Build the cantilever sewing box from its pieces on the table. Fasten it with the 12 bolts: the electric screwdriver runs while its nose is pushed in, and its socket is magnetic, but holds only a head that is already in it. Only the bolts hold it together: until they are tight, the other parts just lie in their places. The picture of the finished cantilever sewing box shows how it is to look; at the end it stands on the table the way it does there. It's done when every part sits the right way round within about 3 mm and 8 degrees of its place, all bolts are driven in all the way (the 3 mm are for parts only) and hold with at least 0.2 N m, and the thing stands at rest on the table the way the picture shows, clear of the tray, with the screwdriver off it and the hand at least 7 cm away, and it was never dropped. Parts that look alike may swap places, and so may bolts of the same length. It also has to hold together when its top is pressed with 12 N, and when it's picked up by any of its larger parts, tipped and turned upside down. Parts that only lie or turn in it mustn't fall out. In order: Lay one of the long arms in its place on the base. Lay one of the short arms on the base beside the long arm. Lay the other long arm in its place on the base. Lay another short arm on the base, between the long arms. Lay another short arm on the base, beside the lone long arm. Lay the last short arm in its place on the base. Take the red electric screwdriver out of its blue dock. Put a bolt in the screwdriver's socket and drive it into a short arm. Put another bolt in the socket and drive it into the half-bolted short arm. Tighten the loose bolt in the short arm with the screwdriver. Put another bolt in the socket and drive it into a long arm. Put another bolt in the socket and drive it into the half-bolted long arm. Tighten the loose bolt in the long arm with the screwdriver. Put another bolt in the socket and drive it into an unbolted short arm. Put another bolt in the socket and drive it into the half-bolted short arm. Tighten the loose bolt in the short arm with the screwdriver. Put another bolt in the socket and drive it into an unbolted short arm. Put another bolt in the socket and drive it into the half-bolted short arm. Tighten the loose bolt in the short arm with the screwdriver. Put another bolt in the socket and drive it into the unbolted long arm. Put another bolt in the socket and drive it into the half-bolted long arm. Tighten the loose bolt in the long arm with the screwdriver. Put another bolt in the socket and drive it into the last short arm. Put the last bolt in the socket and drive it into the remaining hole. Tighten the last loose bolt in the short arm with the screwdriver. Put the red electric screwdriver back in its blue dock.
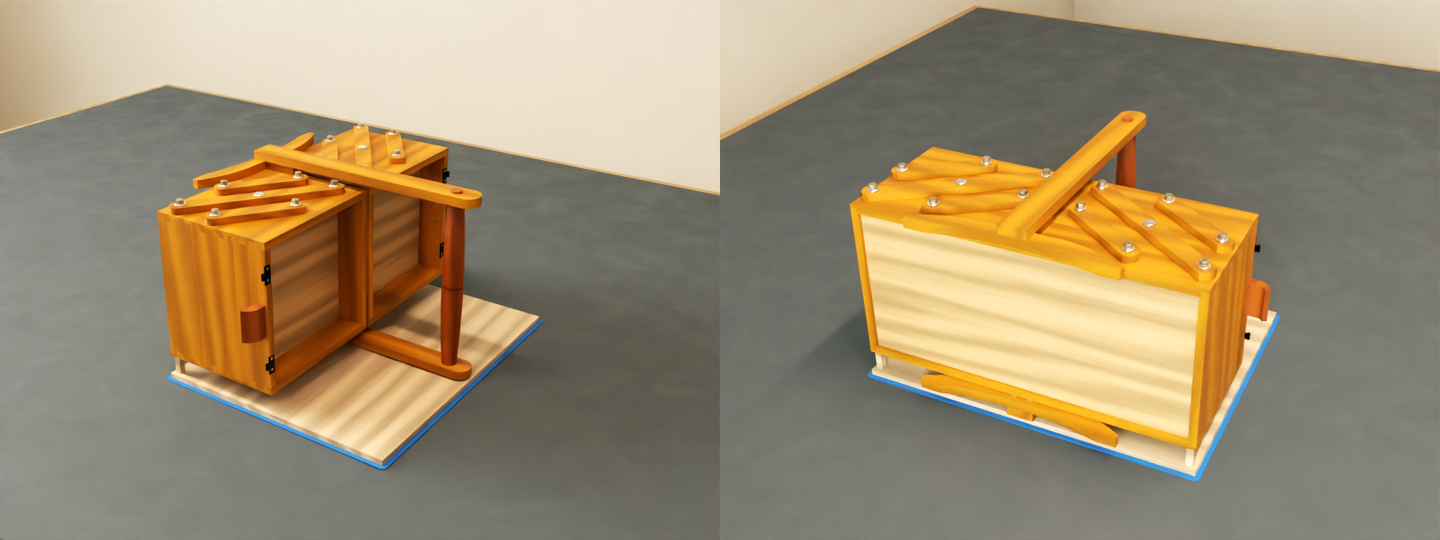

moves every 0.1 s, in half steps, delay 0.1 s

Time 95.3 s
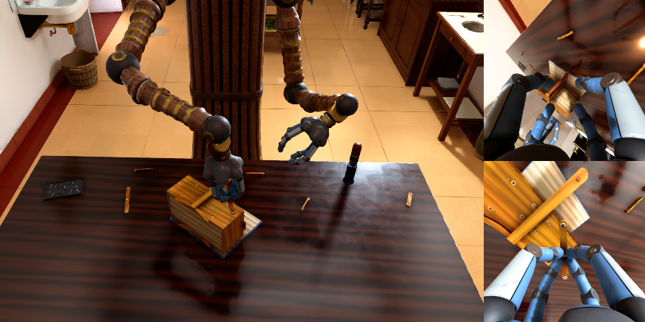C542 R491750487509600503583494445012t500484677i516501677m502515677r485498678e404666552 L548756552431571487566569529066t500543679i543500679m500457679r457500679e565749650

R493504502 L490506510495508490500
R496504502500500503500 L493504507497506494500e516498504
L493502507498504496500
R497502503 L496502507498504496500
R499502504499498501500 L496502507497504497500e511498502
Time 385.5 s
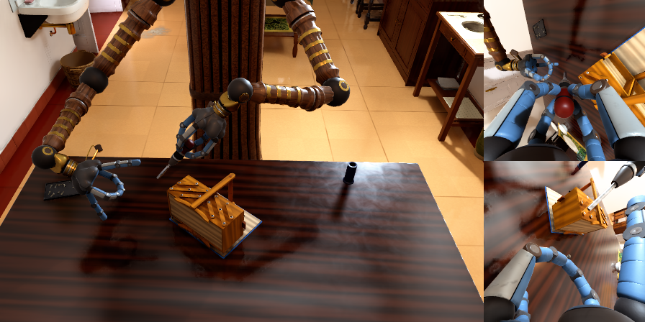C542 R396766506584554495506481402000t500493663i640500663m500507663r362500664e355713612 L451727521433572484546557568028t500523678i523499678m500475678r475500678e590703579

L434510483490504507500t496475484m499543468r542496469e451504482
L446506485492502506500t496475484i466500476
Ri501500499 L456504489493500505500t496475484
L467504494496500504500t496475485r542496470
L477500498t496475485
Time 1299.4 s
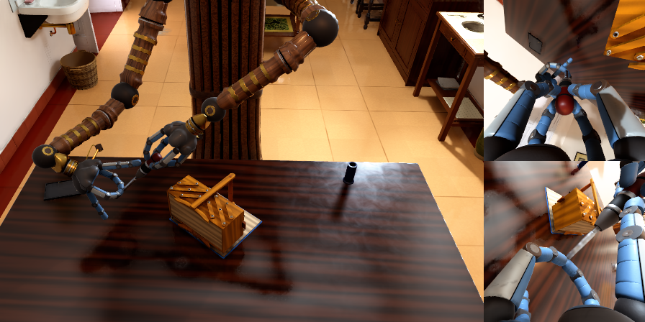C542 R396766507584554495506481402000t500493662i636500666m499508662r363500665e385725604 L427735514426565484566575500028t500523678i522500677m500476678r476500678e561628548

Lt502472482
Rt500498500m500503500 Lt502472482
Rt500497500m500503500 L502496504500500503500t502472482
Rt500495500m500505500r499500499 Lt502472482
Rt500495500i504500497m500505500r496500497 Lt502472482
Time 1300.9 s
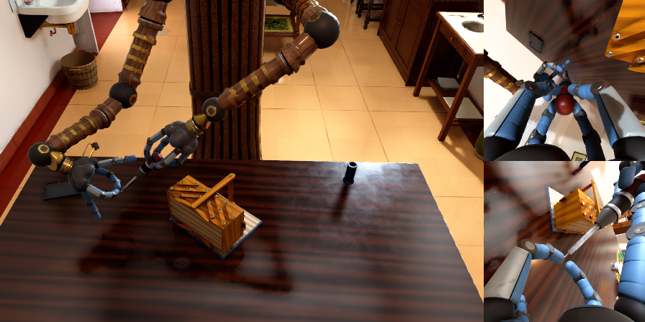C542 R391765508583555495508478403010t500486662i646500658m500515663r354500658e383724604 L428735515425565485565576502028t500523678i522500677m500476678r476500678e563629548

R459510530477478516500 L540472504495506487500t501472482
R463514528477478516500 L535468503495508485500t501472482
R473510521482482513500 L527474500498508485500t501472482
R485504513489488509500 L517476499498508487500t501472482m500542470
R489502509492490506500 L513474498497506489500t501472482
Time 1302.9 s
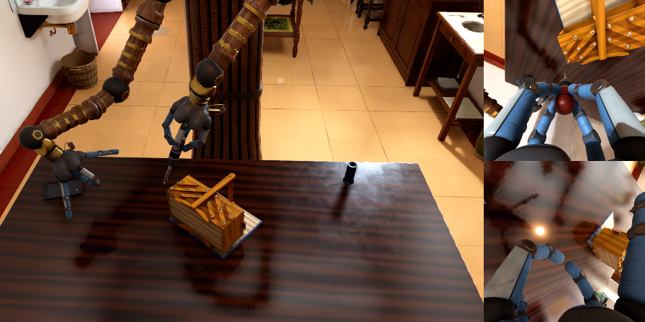C542 R366775523559581500568451446010t500486662i646500657m500515663r354500658e374725615 L451714512464593496590534473028t500523678i522500677m501476678r476500678e541579562

R459514533480456522500 L562480489502524469500t501472482e511526485
R459518533480454522500 L560488491503522470500t501472482e515536481
R457518531481452523500 L553494492503518476500t501472482e516540477
R456518533484452523500 L541508497505514483500t501472482e515546475
R456518536485452522500 L525518499502508489500t501472482e509548476
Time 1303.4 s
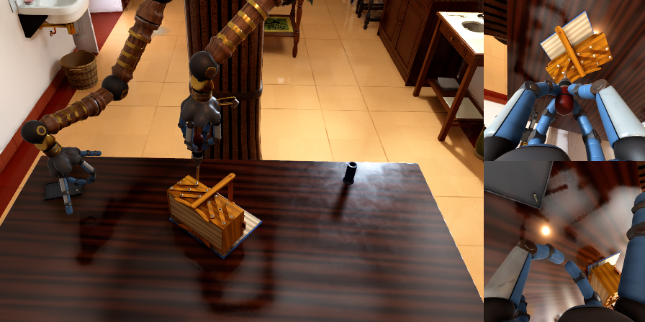C542 R353780531540591504591460490010t500486662i646500657m500515663r354500658e371727622 L468711509491600502589509455028t500523678i522500677m500476678r476500678e546583559

R455518537488454519500 L514522502501504496500t501472482
R453516536491456519500 L504514504t501472482e502530486
R455516534492460517500 L502504504500500500500t501472482
R462520530495466514500 Lt501472482
R471524522498472511500 Lt501472482
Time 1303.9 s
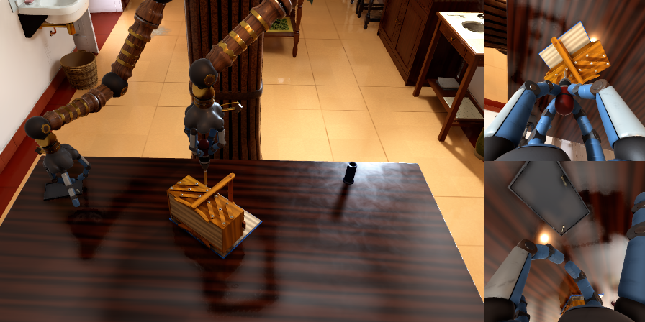C542 R339786541521597507591478534010t500486662i646500657m500515663r354500658e368728631 L472715508497600504587505451028t500523678i522500677m500476678r476500678e548590556

R481526515499480510500 Lt501472482
R492522506 Lt501472482
R499516504 Lt501472482
R503508503 Lt501472482
Lt501472482
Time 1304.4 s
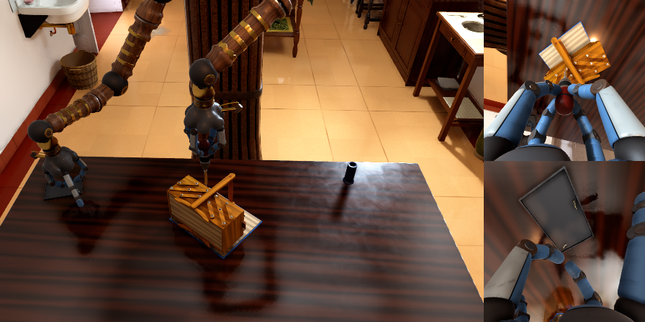C542 R334793544514599508586484548010t500486662i646500657m500515663r354500658e368729633 L472715508497600504587505451028t500523678i522500677m500476678r476500678e548590556

Lt501472482
Lt501472482
Lt501472482
Lt501472482
Lt501472482
Lt501472482
R501496501500498500500 Lt501472482
Lt501472482
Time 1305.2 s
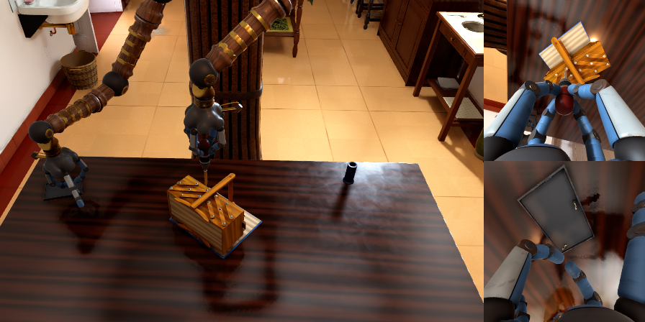C542 R334793544514599508586484548010t500486662i646500657m500515663r354500658e368729633 L472715508497600504587505451028t500523678i522500677m500476678r476500678e548590556

Lt501472482
R503498503 Lt501472482
Lt501472482
Lt501472482
Lt501472482
Lt501472482
Lt501472482
Lt501472482
Lt501472482
Lt501472482
Lt501472482i464501475
Lt501472482
Lt501472482
Lt501472482
Lt501472482
Lt501472482
Lt501472482
Lt501472482
Lt501472482
Lt501472482
Lt501472482r539500473
Lt501472482
Lt501472482
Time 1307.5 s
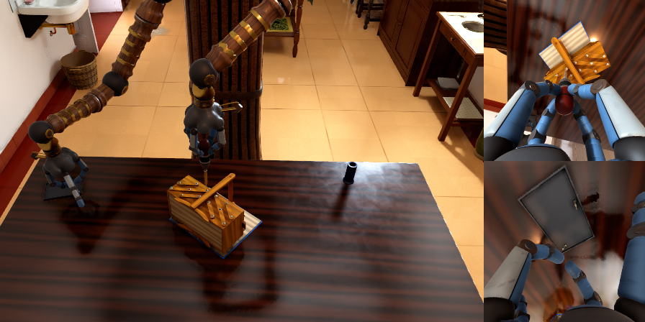C542 R334793544514599508586484549010t500486662i646500657m500515663r354500658e368729633 L472715508497600504587505451028t500523678i522500677m501476678r476500678e548590556

Lt501472482
Lt501472482
Lt501472482
Lt501472482
Lt501472482
Lt501472482
Lt501472482i464500475
Lt501472482
Lt501472482
Lt501472482
Lt501472482
Lt501472482
Lt501472482
Lt501472482
Lt501472482
Lt501472482
Lt501472482
Lt501472482
Lt501472482
Lt501472482
Lt501472482
Lt501472482
Lt501472482
Lt501472482
Lt501472482
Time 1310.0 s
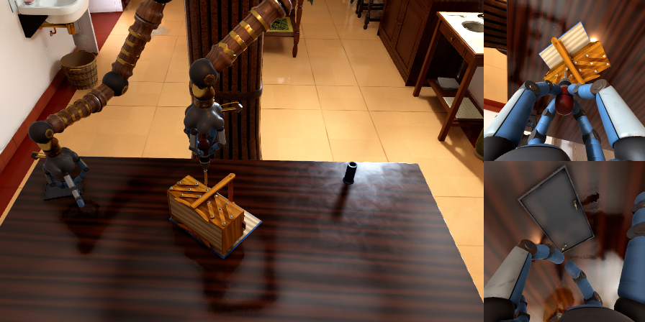C542 R334793544514599508586484549010t500486662i646500657m500515663r354500658e368729633 L472715508497600504587505451028t500523678i522500677m500476678r476500678e548590556

Lt501472482
Lt501472482
Lt501472482
Lt501472482
Lt501472482
Lt501472482
Lt501472482
Lt501472482
Lt501472482
Lt501472482
L503498503t501472482e498516493
L504504501t501472482e504524490
L504508501t501472482e505528488
L503506500t501472482e505528488
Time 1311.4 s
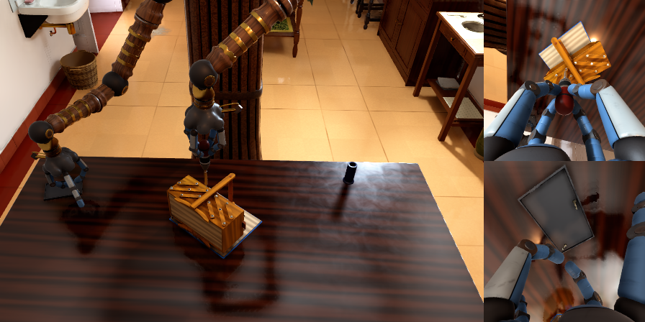C542 R334793544514599508586484549010t500486662i646500657m500515663r354500658e368729633 L472716508497600504587505451028t500523678i522500677m500476678r476500678e549592556

L503506500t501472482e505528488
L503506503t501472482e505528488
L502502504t501472482
Lt501472482
Lt501472481
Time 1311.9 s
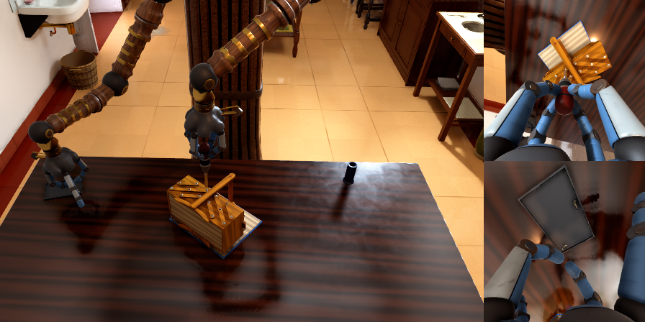C542 R334793544514599508586484549010t500486662i646500657m500515663r354500658e368729633 L472718508497600504587505451028t500523678i522500677m500476678r476500678e552597554

Lt501472481
Lt501472482
Lt501472482
Lt501472482
L503496503t501472482
Lt501472482
Lt501472482
Lt501472482
Lt501472482
Lt501472482
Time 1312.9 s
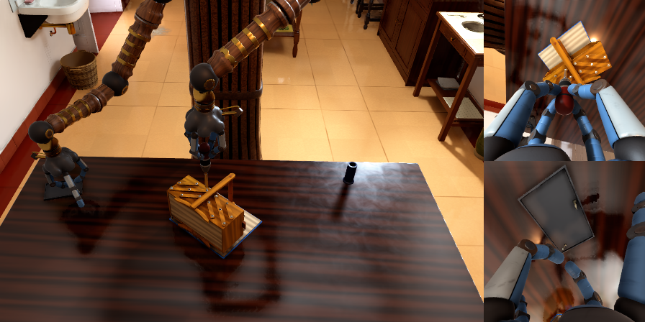C542 R334793544514599508586484549010t500486662i646500657m500515663r354500658e368729633 L472718508497600504587505451028t500523677i522500677m500476678r476500678e552597554

Lt501472482
Lt501472482
Lt501472482
Lt501472482
Lt501472482
Lt501472482
Lt501472482
Lt501472482
Lt501472482
Lt501472482
Lt501472482
Lt501472482
Lt501472482
Lt501472482
Lt501472482
Lt501472482
Lt501472482
L503498503t501472482e498516493
L503502503t501472482e502524491
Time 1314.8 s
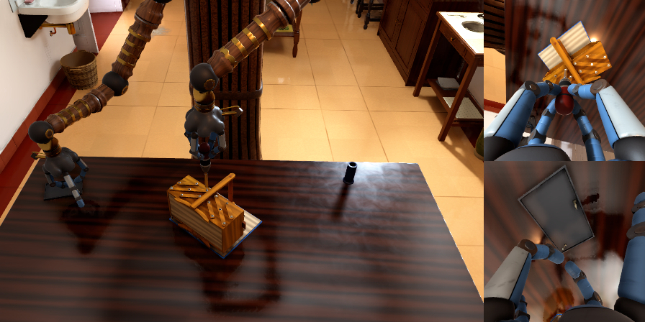C542 R334793544514599508586484549010t500486662i646500657m500515663r354500658e368729633 L472718508497600504587505451028t500523677i522500677m500476678r476500678e552597554

L503502503t501472482e505526491
L503500503t501472482e505524491
Lt501472482e504524493
L502500504t501472482e504526493
Re491496498 Lt501472482e507530493
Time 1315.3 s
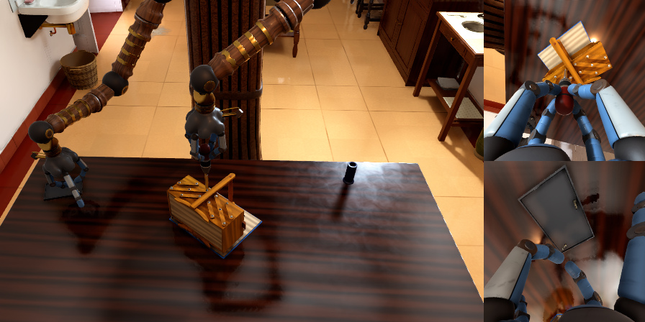C542 R334793544514599508586484549010t500486662i646500657m500515663r354500658e368729633 L472720508497600504587505451028t500523677i522500677m500476678r476500678e554600553

L503500503t501472482e505528491
R500496503 L501500501500500500500t501472482
L503502503t501472482
L503500503t501472482
L503500503t501472482
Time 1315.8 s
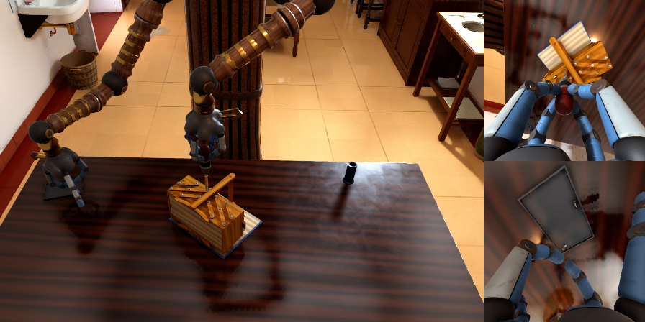C542 R334793544514599508586484549010t500486662i646500657m500515663r354500658e367729634 L472721508497600504587505451028t500523677i522500677m500476678r476500678e556605552

L503500503t501472482
L503500503t501472482
L503500503t501472482
Lt501472482
Lt501472482r539501473
Lt501472482
Lt501472481
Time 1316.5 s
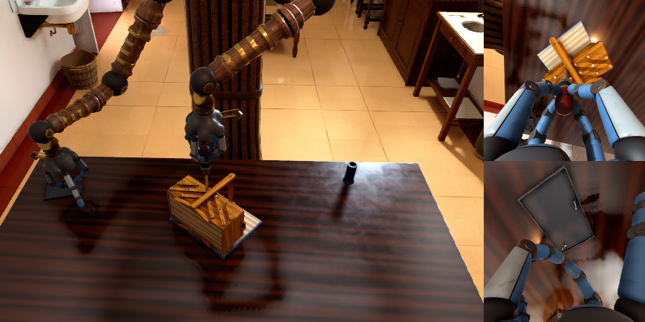C542 R334793544514599508586484549010t500486662i646500657m500515663r354500658e367729634 L472722508497600504587505451028t500523677i522500677m500476678r476500678e556605551

Lt501472481
Lt501472481
Lt501472482
Lt501472482
Lt501472482
Lt501472482
Lt501472482
Lt501472482
Lt501472482
Lt501472482
Lt501472482
Lt501472482
Lt501472482
Lt501472482
Lt501472482
Lt501472482
Lt501472482
Lt501472482
Lt501472482
Lt501472482
Lt501472482
Lt501472482
Lt501472482
Lt501472482
Lt501472482
Lt501472482
L501496501t501472482
L501492501t501472482
L501490501t501472481
Lt501472481r539500472
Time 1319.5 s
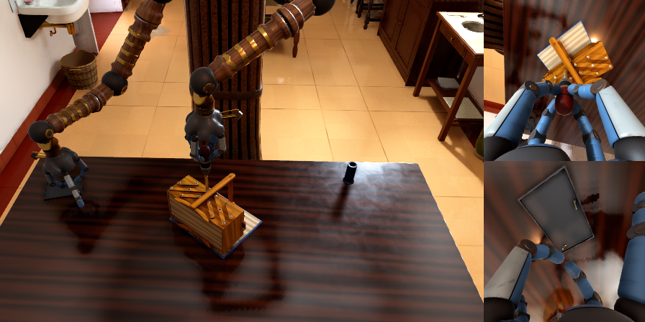C542 R334793544514599508586484549010t500486662i646500657m500515663r354500658e367729634 L472721508497600505587505451028t500523677i522500677m500476678r476500678e556605552

Lt501472482
Lt501472482
Lt501472482
Lt501472482
Lt501472482
L502496504t501472482
Lt501472482
Lt501472482
Lt501472482
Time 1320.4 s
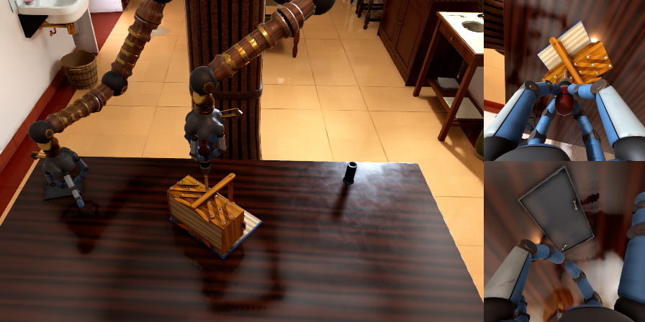C542 R334793544514599508586484549010t500486662i646500657m500515663r354500658e367729634 L472721508497600504587505451028t500523677i522500677m500476678r476500678e556604552

Lt501472482
Lt501472482
Lt501472482
Lt501472482
Lt501472482
Lt501472482
Lt501472482
Lt501472482
Lt501472482i464501475m500542470
Lt501472482
Lt501472482
Lt501472482
Lt501472482i464500475
Lt501472482
Lt501472482
Lt501472482
Lt501472482m499542470
Lt501472482
Lt501472482
L503500503t501472482
L504504501t501472482r539501473
